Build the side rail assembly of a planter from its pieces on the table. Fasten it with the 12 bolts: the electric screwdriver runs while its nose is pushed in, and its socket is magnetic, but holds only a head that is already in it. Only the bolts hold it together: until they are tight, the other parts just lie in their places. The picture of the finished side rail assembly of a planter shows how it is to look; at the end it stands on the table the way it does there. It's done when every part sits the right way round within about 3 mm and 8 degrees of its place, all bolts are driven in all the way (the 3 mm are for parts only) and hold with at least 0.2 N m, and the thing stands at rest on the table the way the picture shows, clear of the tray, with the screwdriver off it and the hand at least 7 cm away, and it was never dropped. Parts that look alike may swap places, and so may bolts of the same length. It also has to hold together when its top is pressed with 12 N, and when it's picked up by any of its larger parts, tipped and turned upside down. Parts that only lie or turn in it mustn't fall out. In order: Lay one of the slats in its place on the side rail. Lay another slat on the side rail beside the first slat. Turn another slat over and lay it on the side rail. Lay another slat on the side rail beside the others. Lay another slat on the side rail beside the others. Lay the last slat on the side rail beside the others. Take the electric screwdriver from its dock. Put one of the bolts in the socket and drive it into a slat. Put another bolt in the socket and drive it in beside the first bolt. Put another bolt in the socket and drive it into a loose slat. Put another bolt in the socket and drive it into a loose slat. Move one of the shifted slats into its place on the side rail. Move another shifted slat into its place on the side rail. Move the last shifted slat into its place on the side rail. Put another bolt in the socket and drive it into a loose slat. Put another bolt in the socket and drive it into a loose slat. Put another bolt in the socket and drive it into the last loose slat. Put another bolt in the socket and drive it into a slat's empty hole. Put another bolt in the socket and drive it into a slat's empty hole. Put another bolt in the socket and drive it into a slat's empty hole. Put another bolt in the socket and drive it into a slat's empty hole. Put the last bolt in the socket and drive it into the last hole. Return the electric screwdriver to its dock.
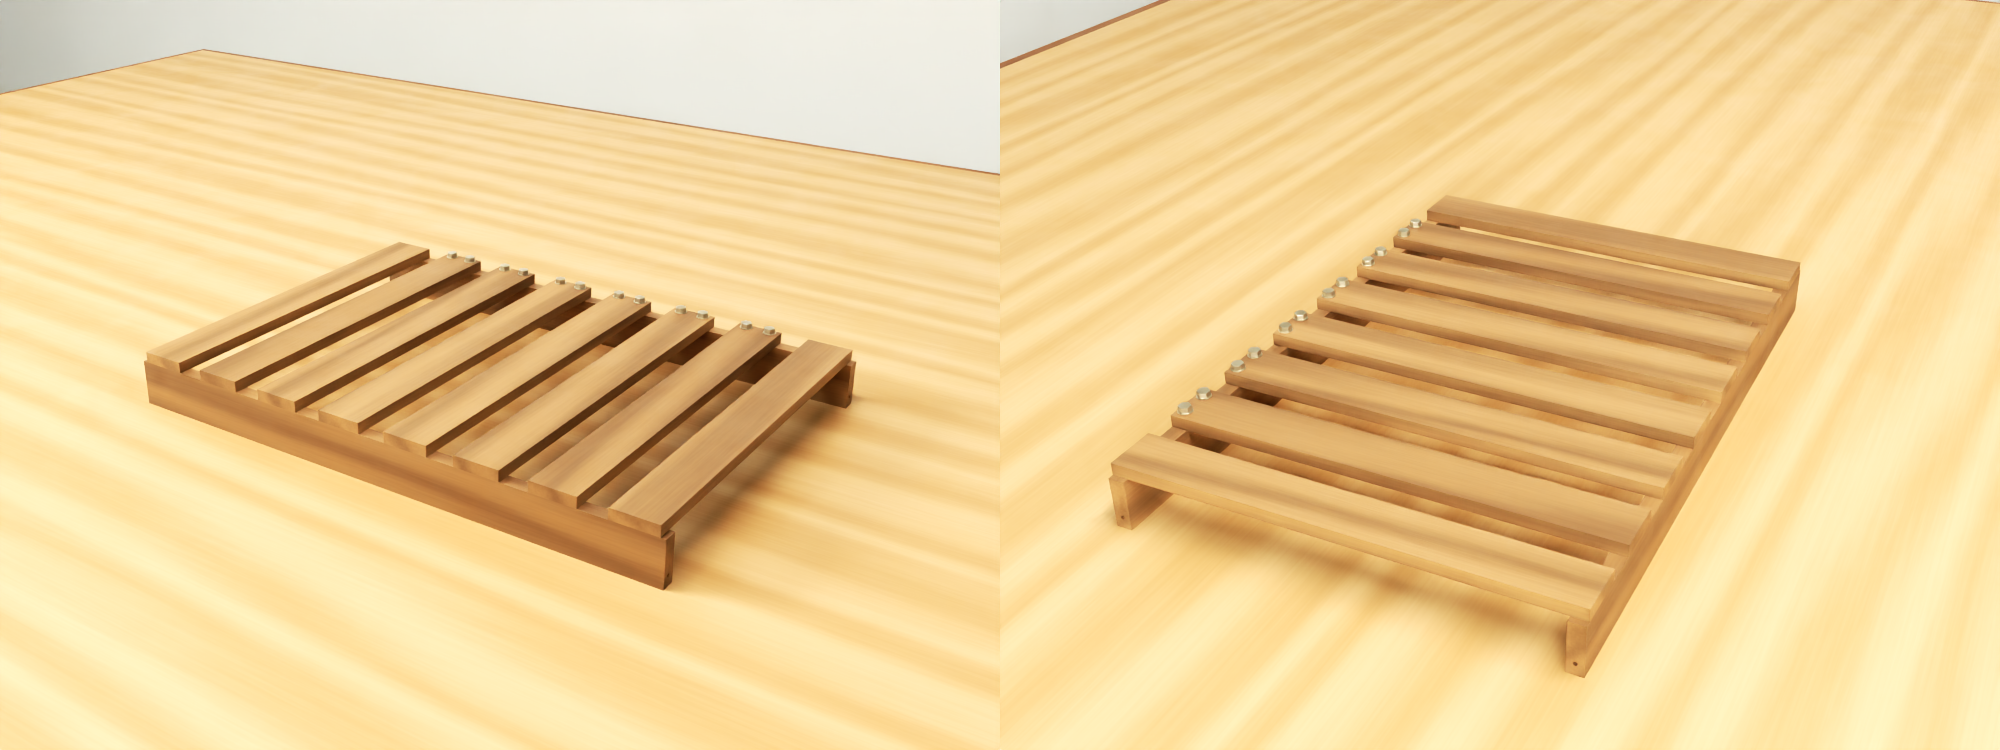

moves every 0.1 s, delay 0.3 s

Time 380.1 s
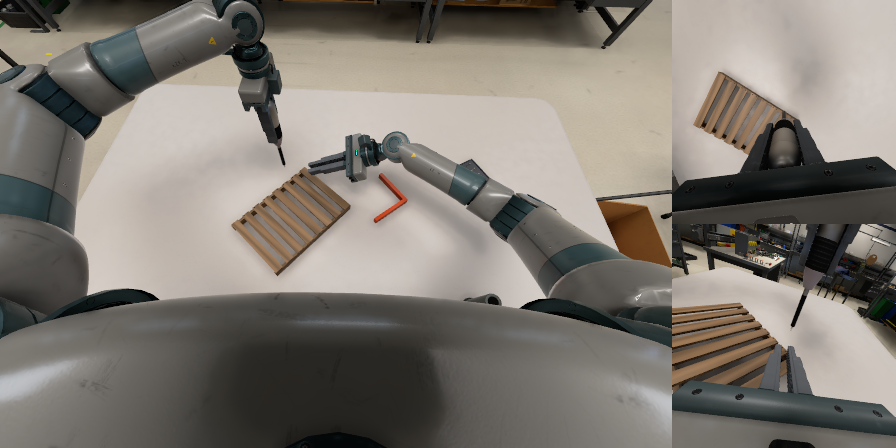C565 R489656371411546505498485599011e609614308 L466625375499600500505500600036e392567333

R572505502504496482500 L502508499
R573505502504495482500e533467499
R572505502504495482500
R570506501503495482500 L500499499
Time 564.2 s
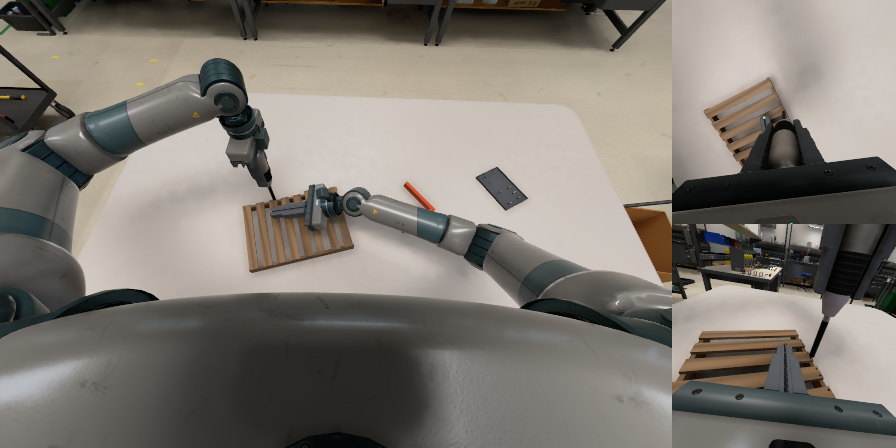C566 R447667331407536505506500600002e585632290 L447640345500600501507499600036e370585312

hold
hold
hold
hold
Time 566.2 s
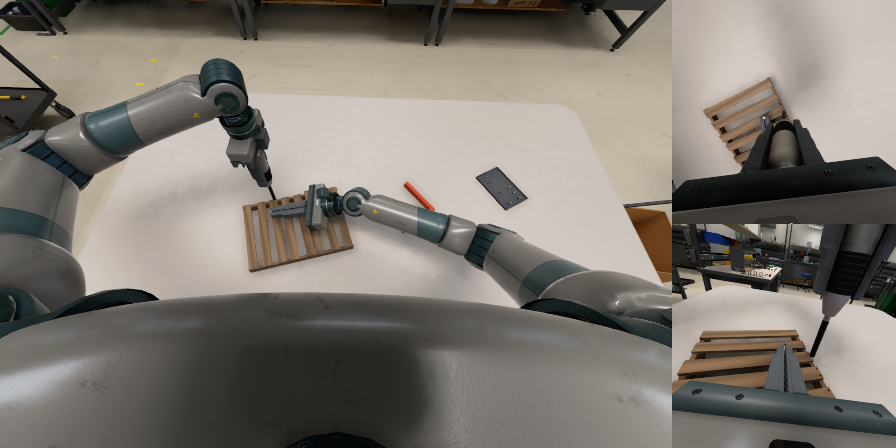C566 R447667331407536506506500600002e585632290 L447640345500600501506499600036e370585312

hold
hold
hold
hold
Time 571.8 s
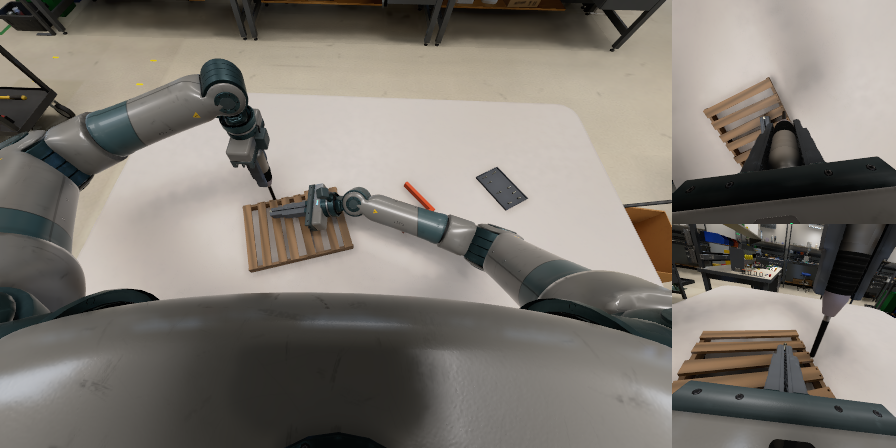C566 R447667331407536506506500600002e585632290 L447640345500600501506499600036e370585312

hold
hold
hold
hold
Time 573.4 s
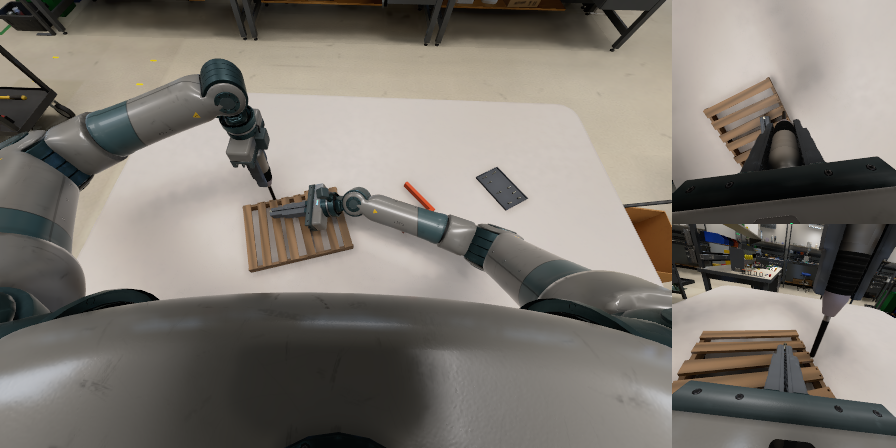C566 R447667331407536506506500600002e585632290 L447640345500600501506499600036e370585312

hold
hold
hold
hold
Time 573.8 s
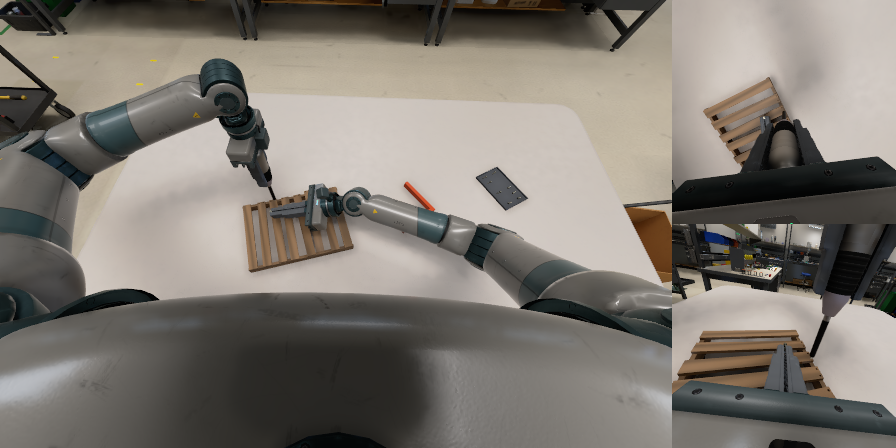C566 R447667331407536506506500600002e585632290 L447640345500600501506499600036e370585312

hold
hold
hold
hold
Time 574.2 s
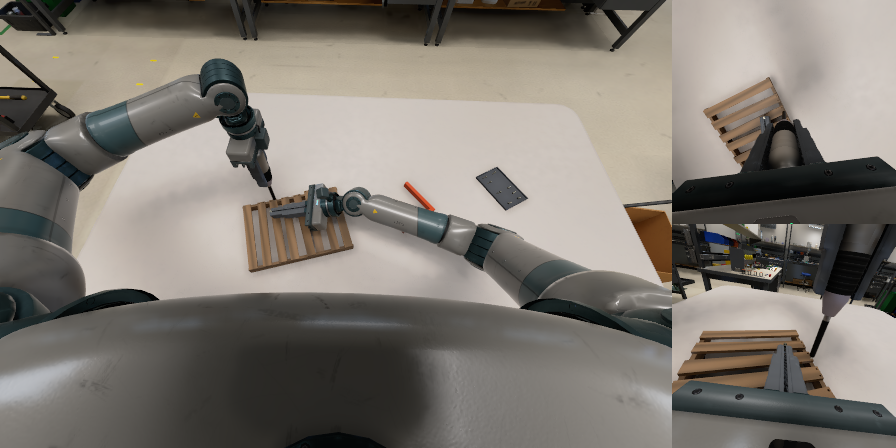C566 R447667331407536506506500600002e585632290 L447640345500600501506499600036e370585312

hold
hold
hold
hold
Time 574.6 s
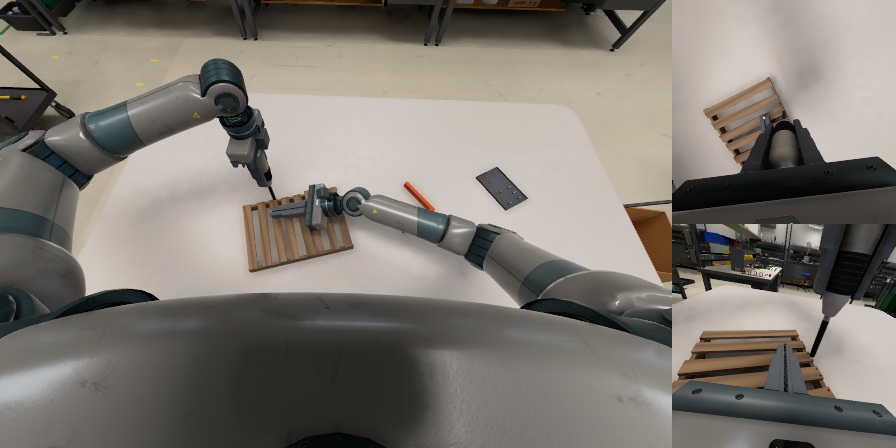C566 R447667331407536506506500600002e585632290 L447640345500600501506499600036e370585312

hold
hold
hold
hold
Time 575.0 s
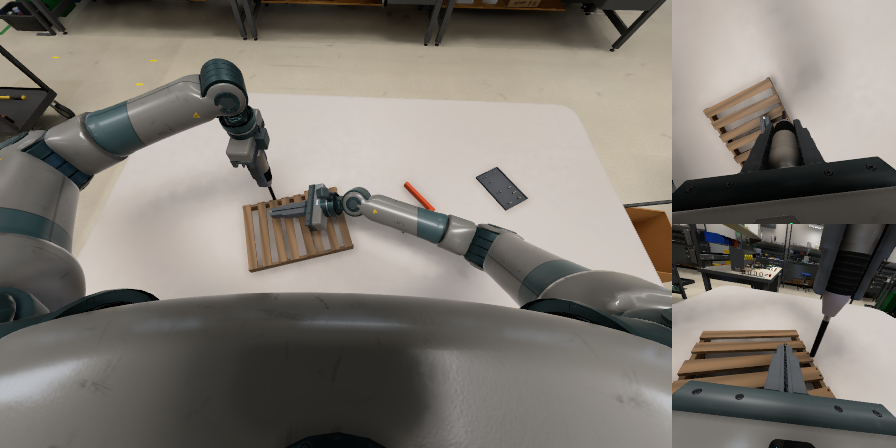C566 R447667331407536506506500600002e585632290 L447640345500600501506499600036e370585312

hold
hold
hold
hold
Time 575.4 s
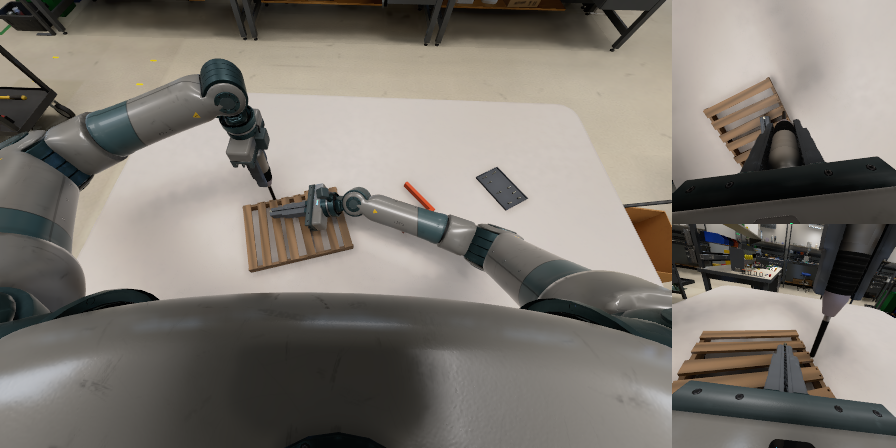C566 R447667331407536506506500600002e585632290 L447640345500600501506499600036e370585312

hold
hold
hold
hold
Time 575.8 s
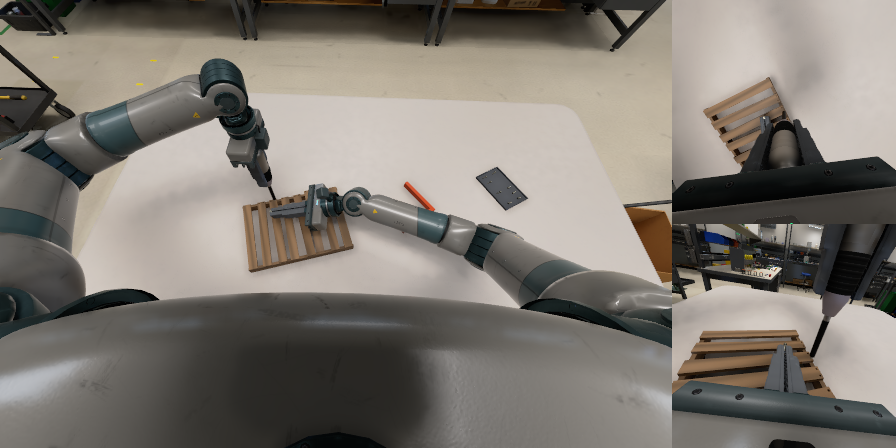C566 R447667331407536506506500600002e585632290 L447640345500600501506499600036e370585312

hold
hold
hold
hold
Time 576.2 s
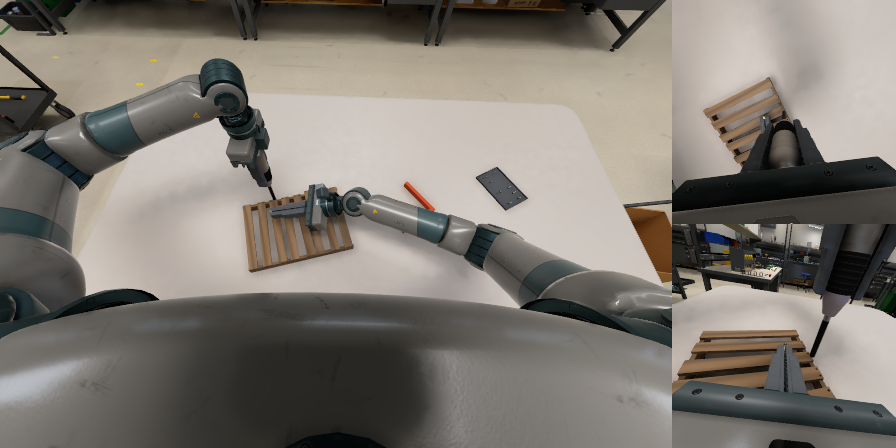C566 R447667331407536506506500600002e585632290 L447640345500600501506499600036e370585312

hold
hold
hold
hold
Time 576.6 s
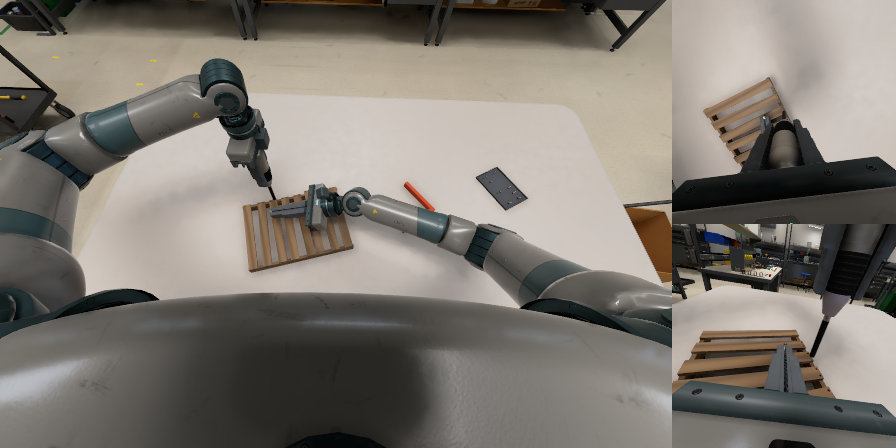C566 R447667331407536506506500600002e585632290 L447640345500600501506499600036e370585312

hold
hold
hold
hold
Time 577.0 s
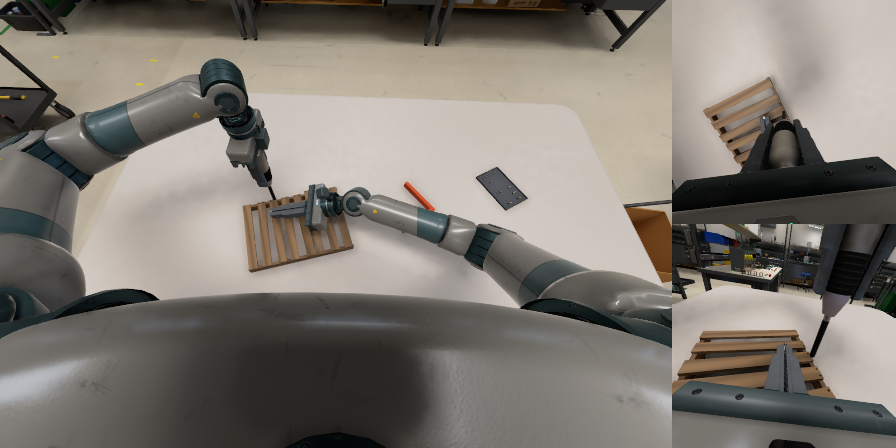C566 R447667331407536506506500600002e585632290 L447640345500600501506499600036e370585312

hold
hold
hold
L499502498
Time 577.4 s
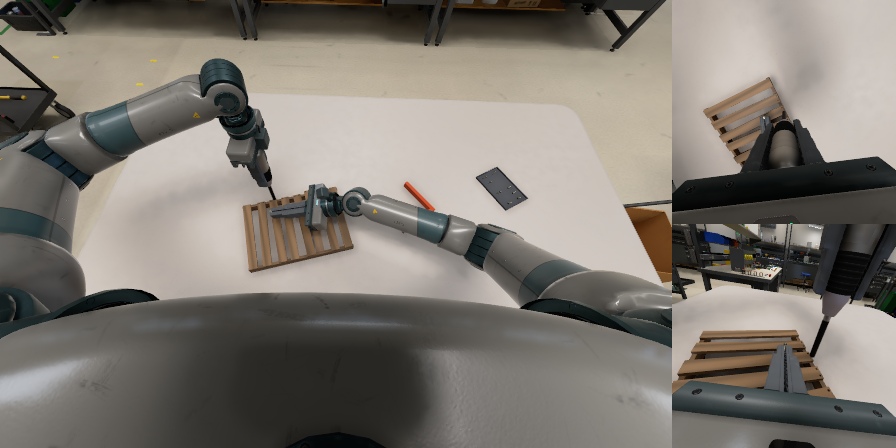C566 R447667331407536506506500600002e585632290 L447640345500600501506499600036e370585312

L499500498
L499498498
L500497498
L500496498
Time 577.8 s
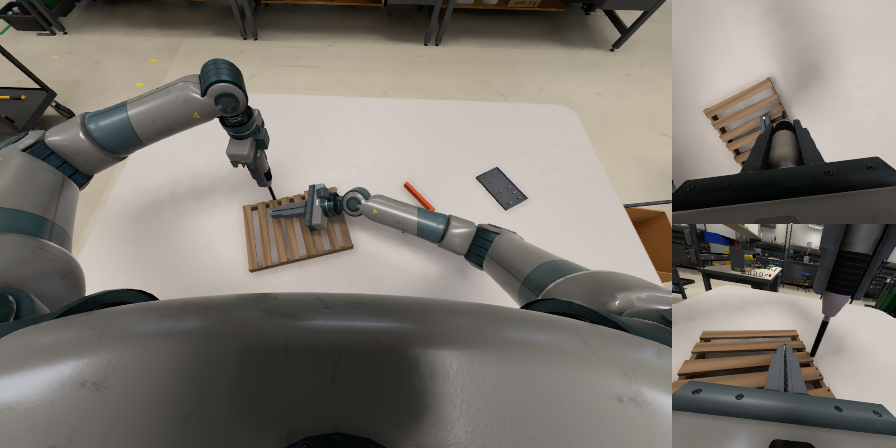C566 R447667331407536506506500600002e585632290 L447640345500600501506499600036e370585312

L500495499
L500494499
L500494499
hold
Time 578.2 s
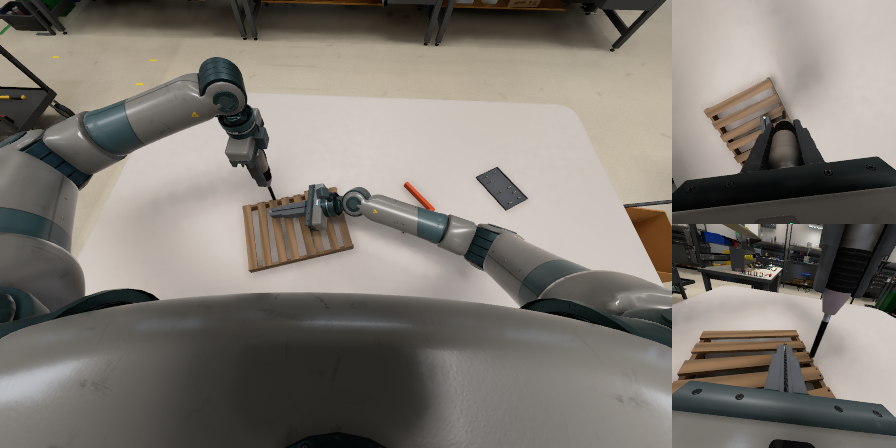C566 R447667331407536505506500600002e585632290 L447639345500600501507499600036e370584312

hold
hold
hold
hold
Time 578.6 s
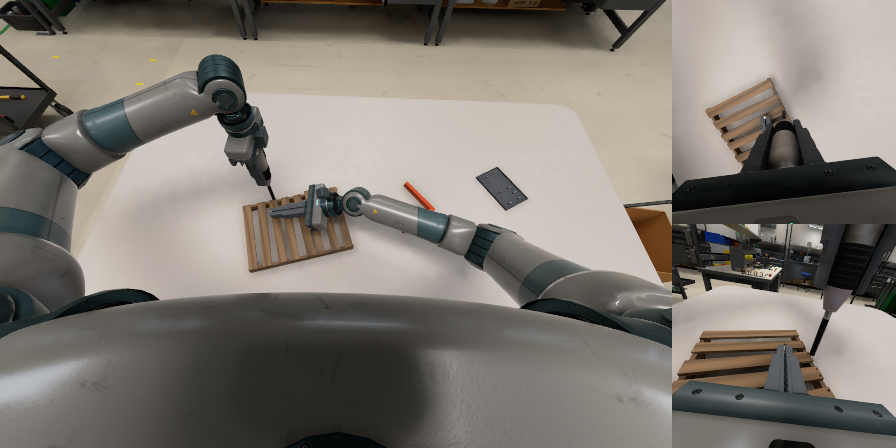C566 R447667331407536505506500600002e585632290 L447638344500600501507499600036e370584312

hold
hold
hold
hold
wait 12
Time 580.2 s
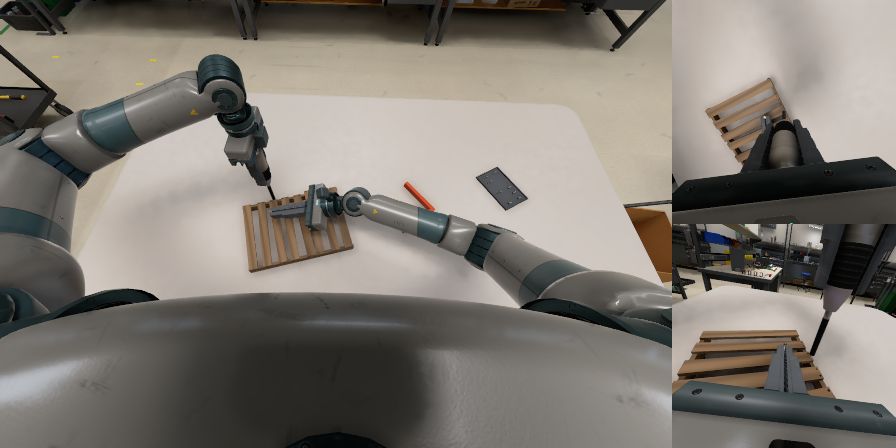C566 R447667331407536505506500600002e585632290 L447638344500600501507499600036e370584312

hold
hold
hold
hold
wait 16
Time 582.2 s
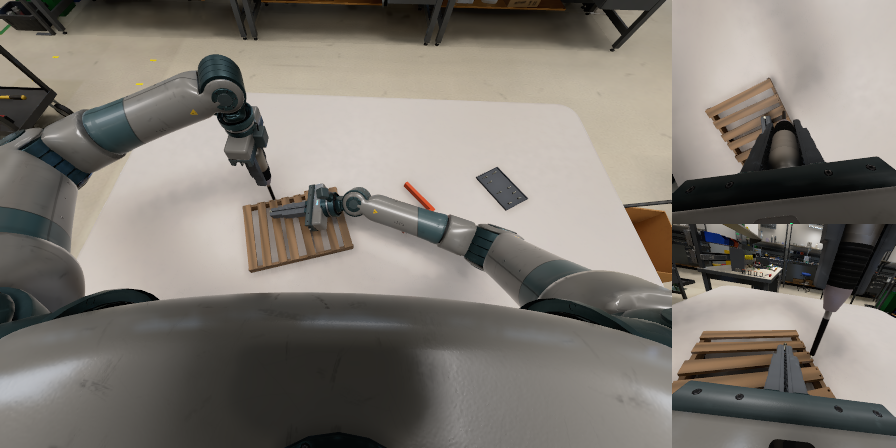C566 R447667331407536505506500600002e585632290 L447638344500600501507499600036e370584312

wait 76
L501496499
L501495499
L501494499
L500493499
L500493499
L501492499
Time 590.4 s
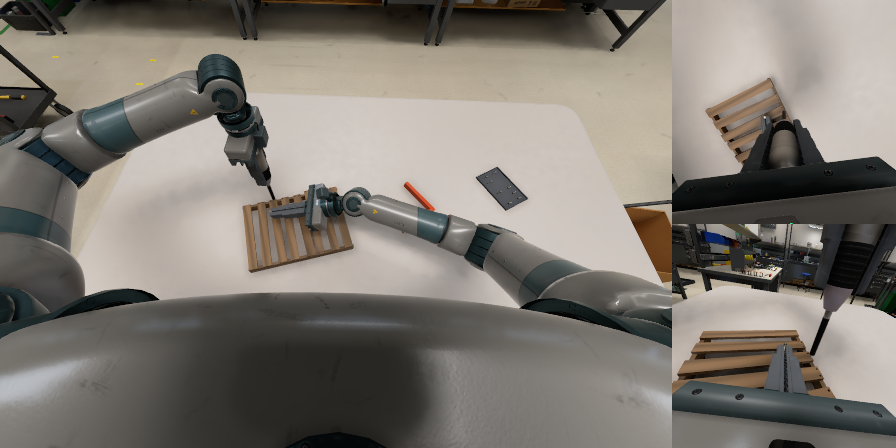C566 R447667331407536505506500600002e585632290 L447638344499600501507499600036e370584312

L501492499
L501492499
L500492499
L500493499
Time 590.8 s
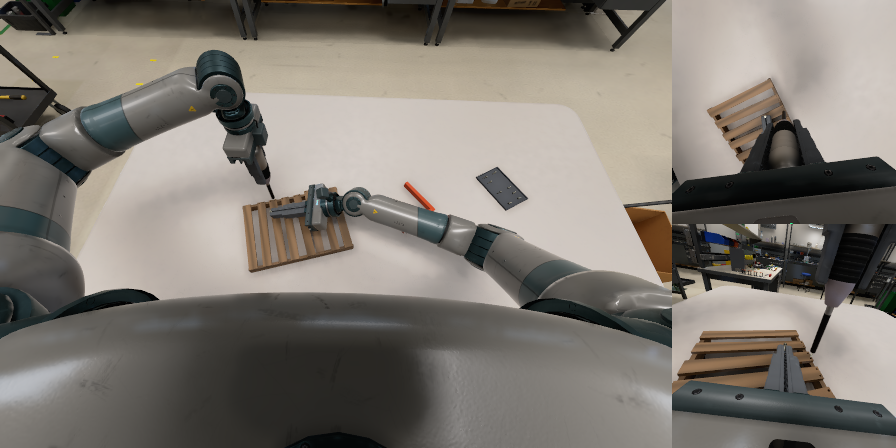C566 R447667331407536505506500600002e585632290 L447636344499600501507499600036e370583313

hold
hold
hold
hold
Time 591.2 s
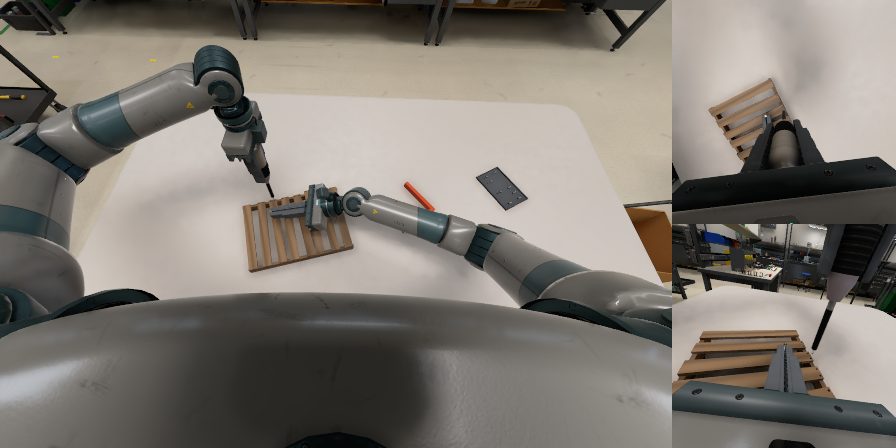C566 R447667331407536505506500600002e585632290 L447634344499600501507499600036e370582313

hold
hold
hold
hold
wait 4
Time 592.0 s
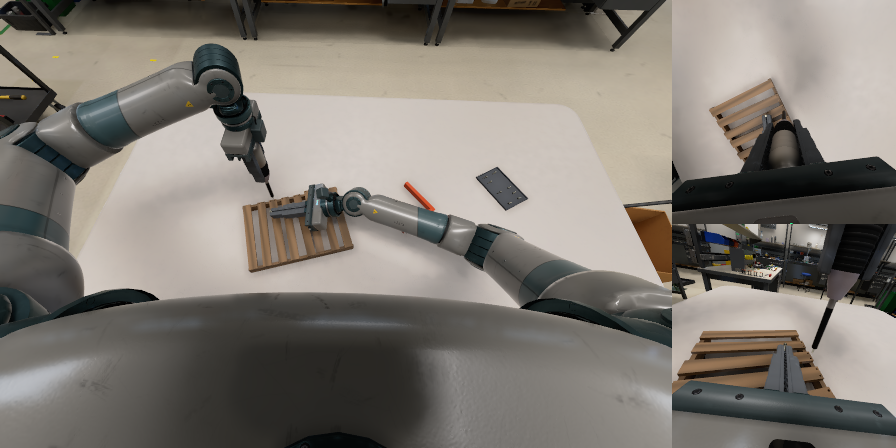C566 R447667331407536505506500600002e585632290 L447634344499600501507499600036e370582313

hold
hold
hold
hold
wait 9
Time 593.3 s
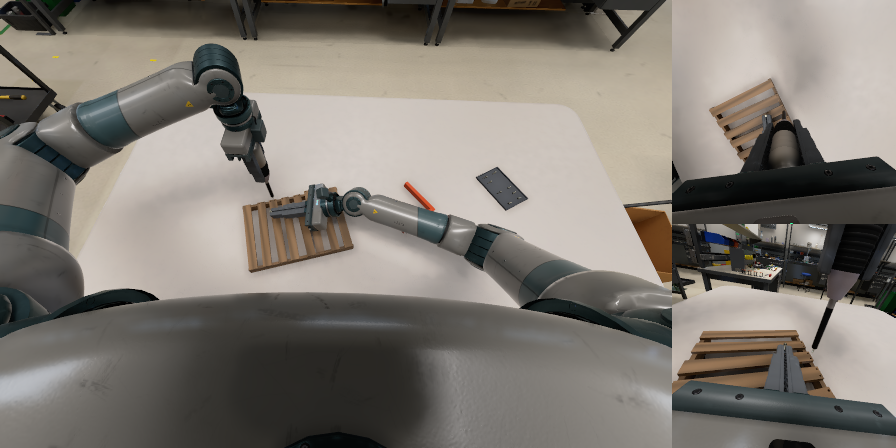C566 R447667331407536505506500600002e585632290 L447634344499600501507499600036e370582313

hold
hold
hold
hold
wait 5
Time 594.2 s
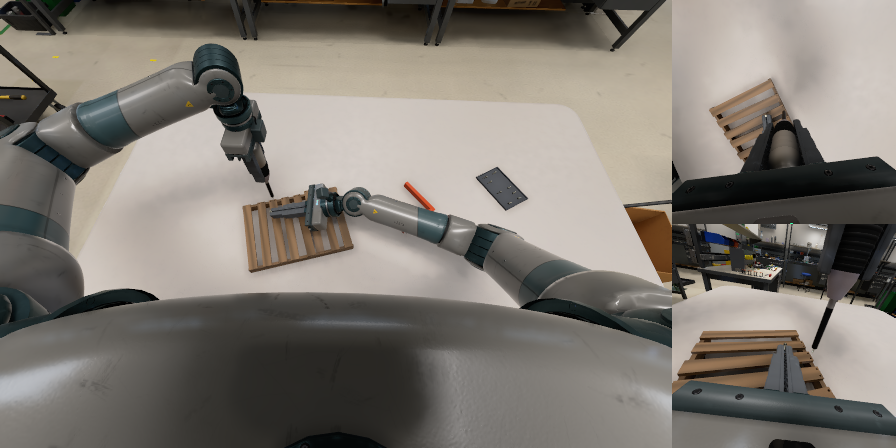C566 R447667331407536505506500600002e585632290 L447634344499600501507499600036e370582313

hold
hold
hold
hold
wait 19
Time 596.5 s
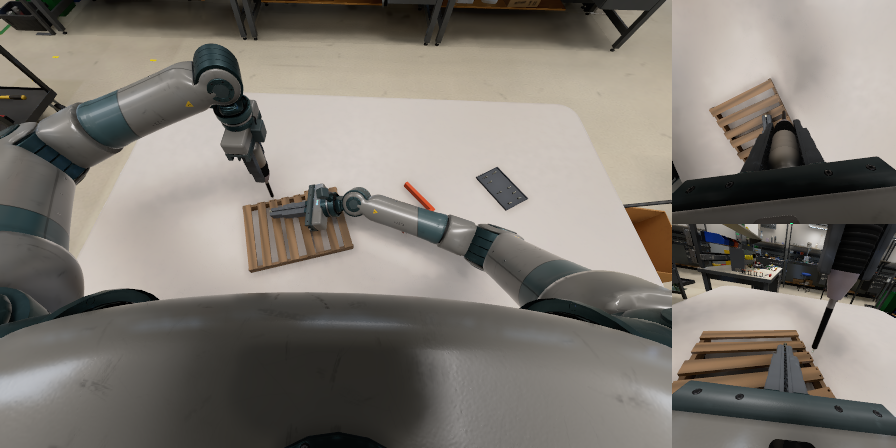C566 R447667331407536505506500600002e585632290 L447634344499600501507499600036e370582313

hold
hold
hold
hold
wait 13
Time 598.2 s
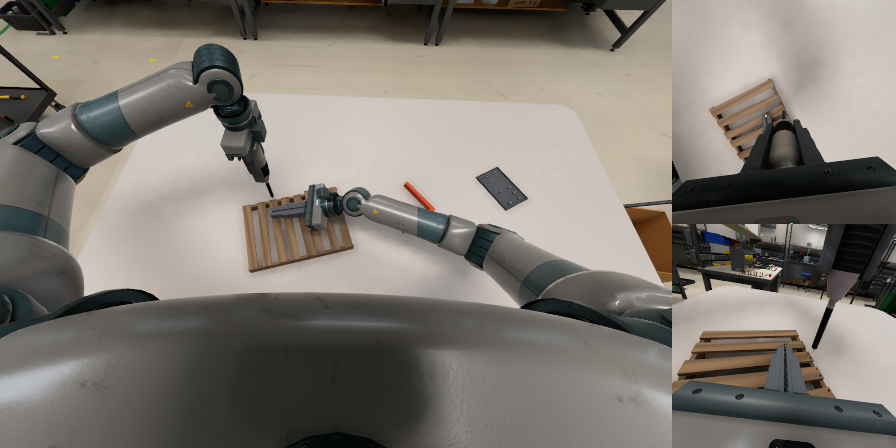C566 R447667331407536505506500600002e585632290 L447634344499600501507499600036e370582313

hold
hold
hold
hold
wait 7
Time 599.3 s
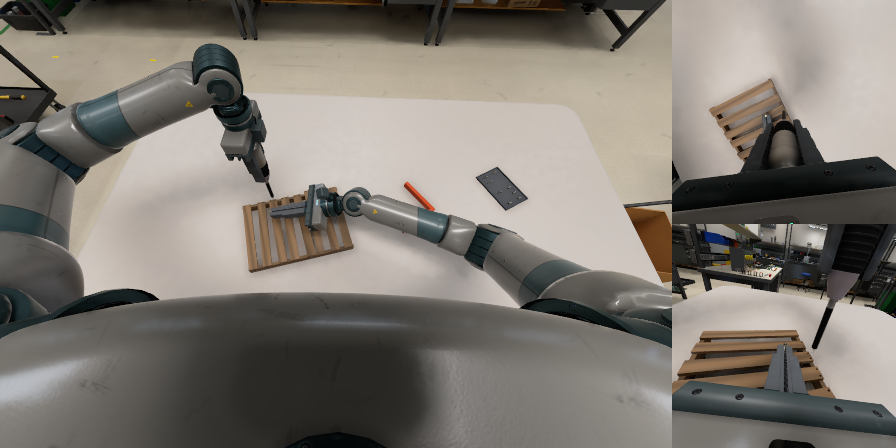C566 R447667331407536505506500600002e585632290 L447634344499600501507499600036e370582313

hold
hold
hold
hold
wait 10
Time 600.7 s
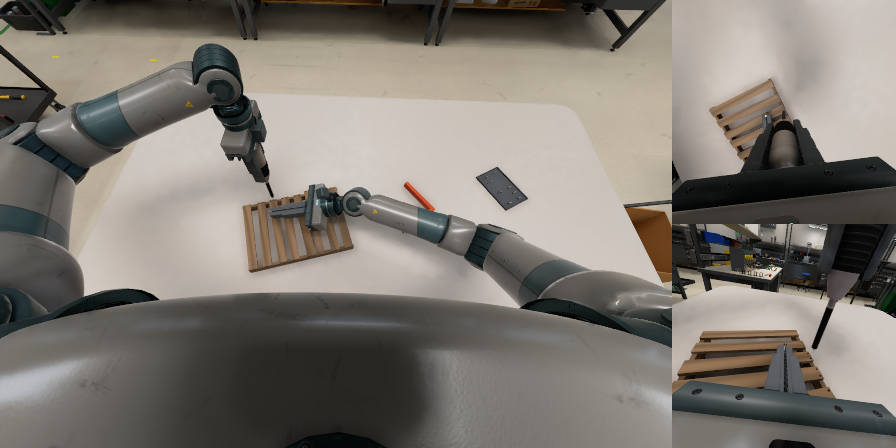C566 R447667331407536505506500600002e585632290 L447634344499600501507499600036e370582313

hold
hold
hold
hold
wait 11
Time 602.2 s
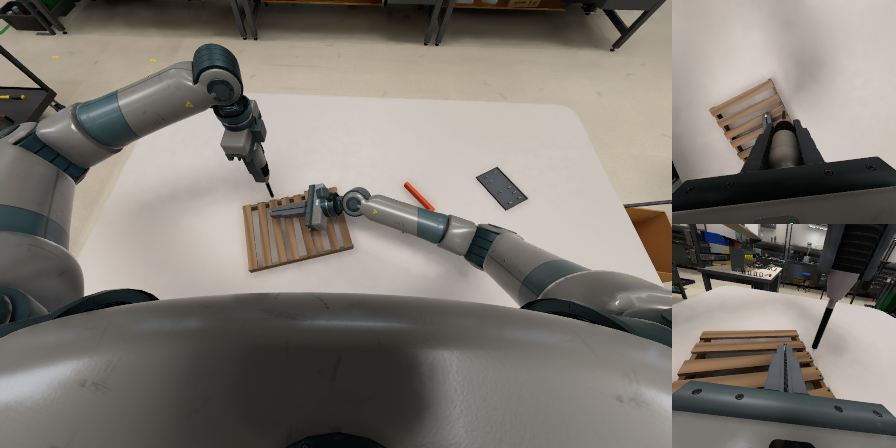C566 R447667331407536505506500600002e585632290 L447634344499600501507499600036e370582313

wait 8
L501498499
R500499499 L502498499
R500497499 L504498500
R501493500 L506498501e504495506
R503489500 L509498502e505492508
R509488502 L511498503
R516490503 L513499503
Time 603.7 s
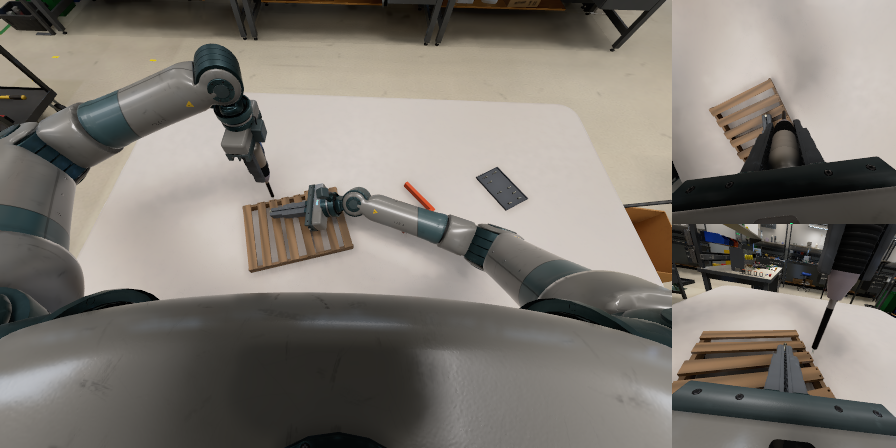C566 R447667331407536505506500600002e585632290 L447634344499600501507499600036e370582313

R522493504 L511499502
R524495504 L509499501
R521495503
R515496501
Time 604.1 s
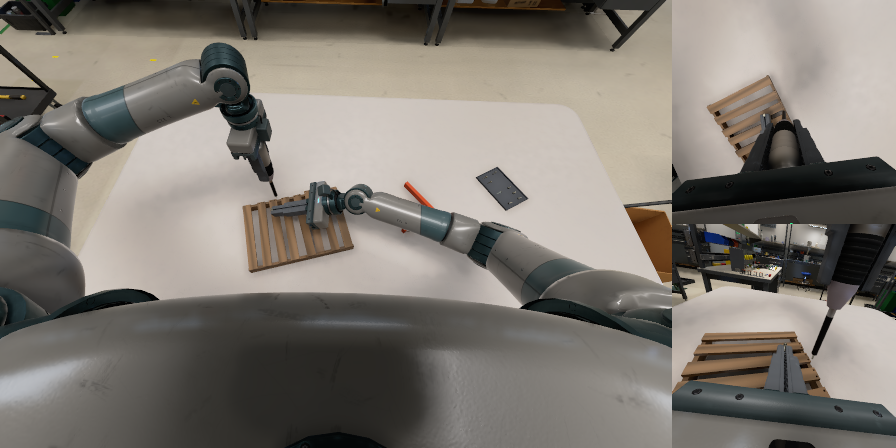C566 R450664331407536505506500600002e589630290 L451634346499600501507500600036e373580316

R509497500 L501498499
hold
R502499499
hold
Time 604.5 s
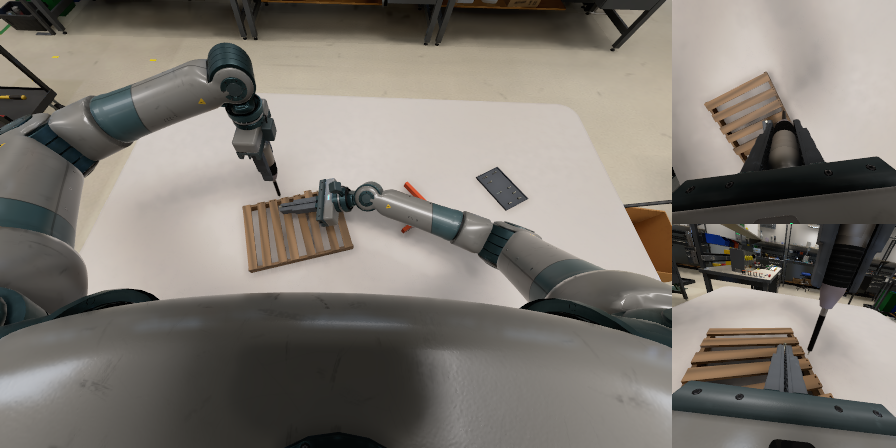C566 R455663333407536506506500600002e593629290 L452635346499600501507499600036e374581317

hold
hold
hold
hold
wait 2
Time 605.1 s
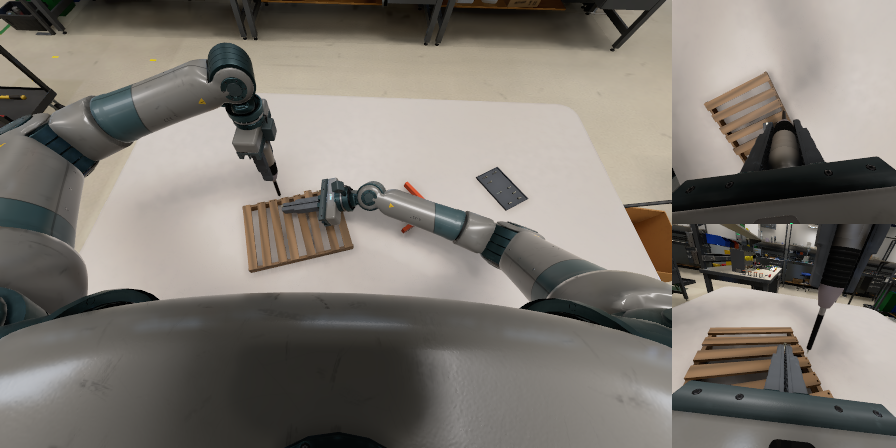C566 R456663333407536505506500600002e594629289 L452635346499600501507499600036e374581317

hold
hold
hold
hold
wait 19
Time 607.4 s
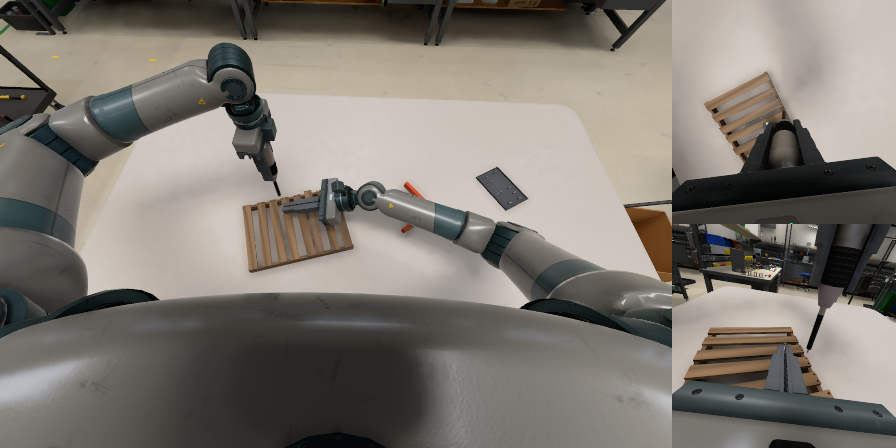C566 R456663333407536505506500600002e594629289 L452635346499600501507499600036e374581317

hold
hold
hold
hold
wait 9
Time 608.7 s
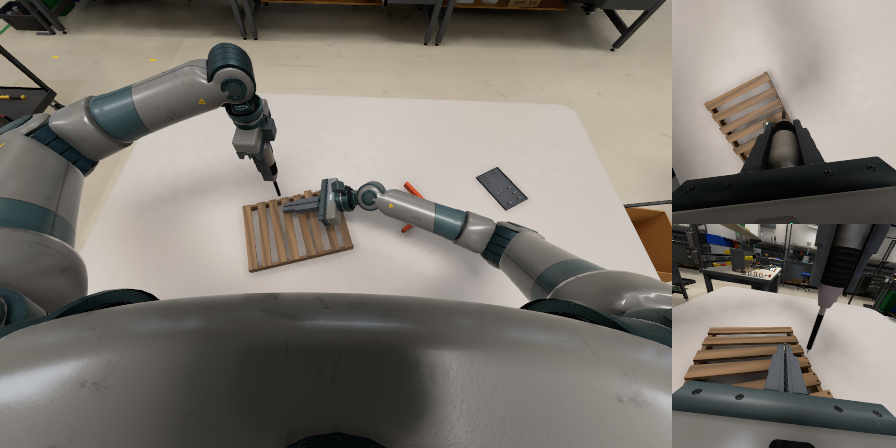C566 R456663333407536505506500600002e594629289 L452635346499600501507499600036e374581317

hold
hold
hold
hold
hold
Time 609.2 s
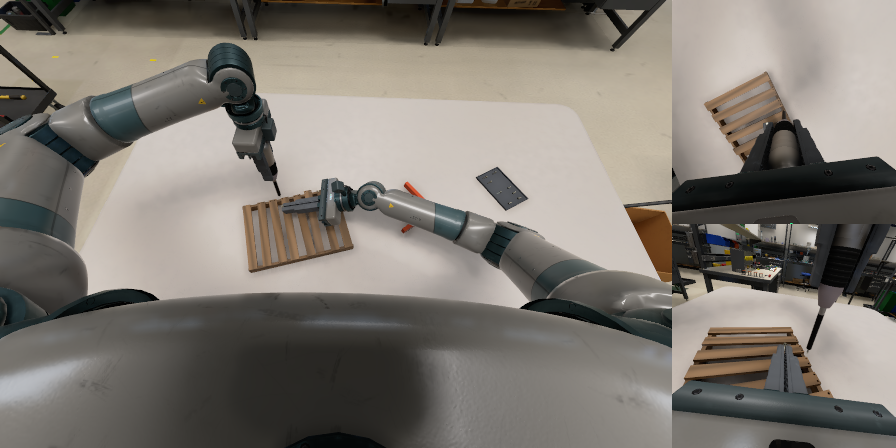C566 R456663333407536505506500600002e594629289 L452635346499600501507499600036e374581317

hold
hold
hold
hold
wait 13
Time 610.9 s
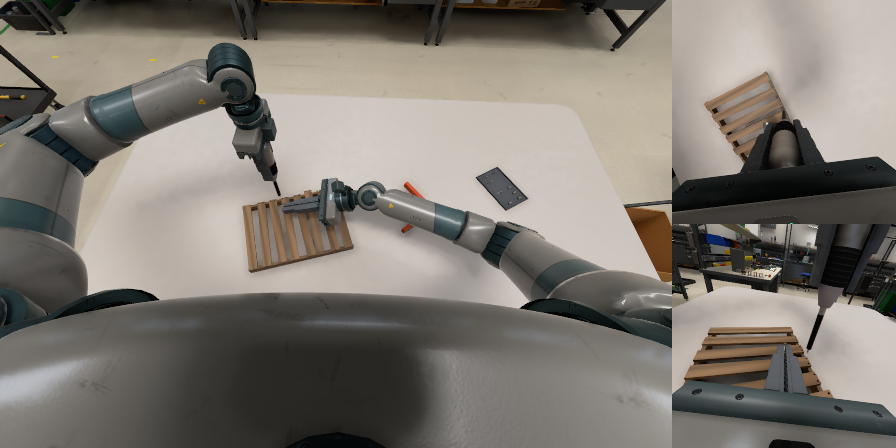C566 R456663333407536505506500600002e594629289 L452635346499600501507499600036e374581317

hold
hold
hold
hold
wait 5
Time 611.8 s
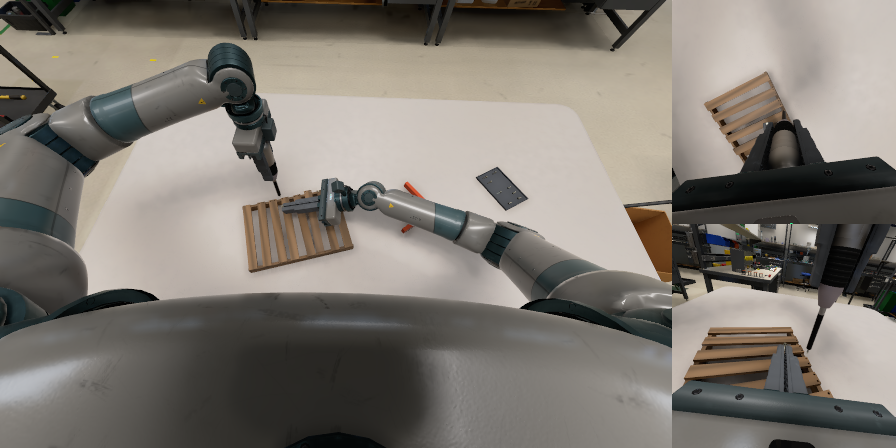C566 R456663333407536505506500600002e594629289 L452635346499600501507499600036e374581317

hold
hold
hold
hold
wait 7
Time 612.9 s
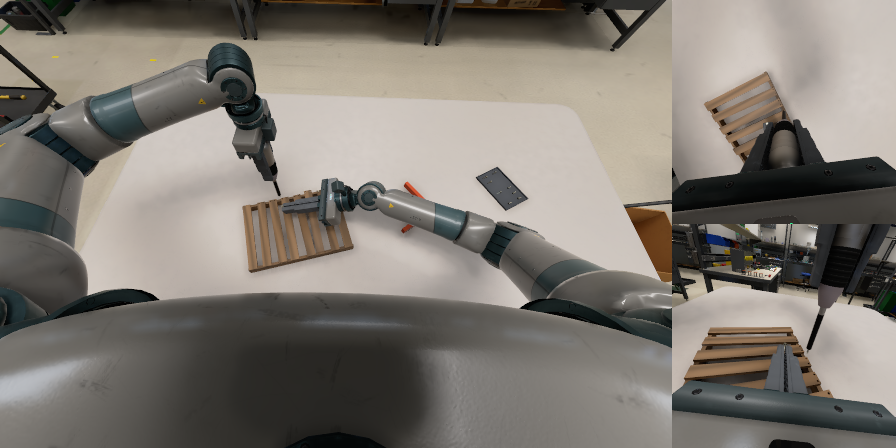C566 R456663333407536505506500600002e594629289 L452635346499600501507499600036e374581317

hold
hold
hold
hold
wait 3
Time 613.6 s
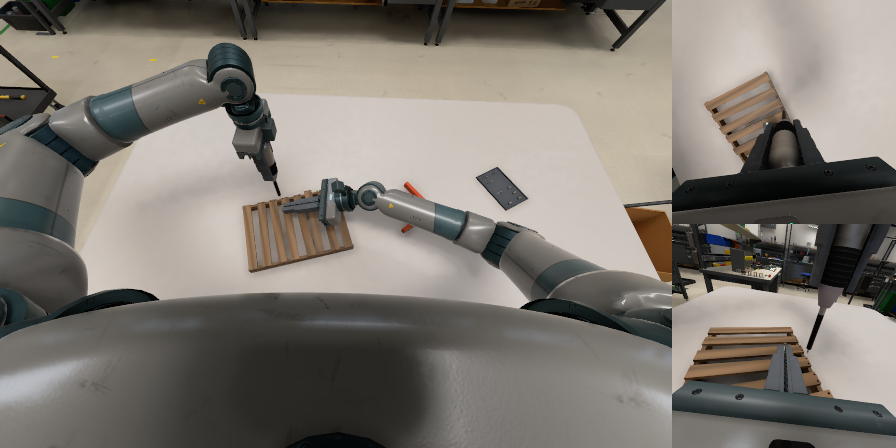C566 R456663333407536505506500600002e594629289 L452635346499600501507499600036e374581317

hold
hold
hold
hold
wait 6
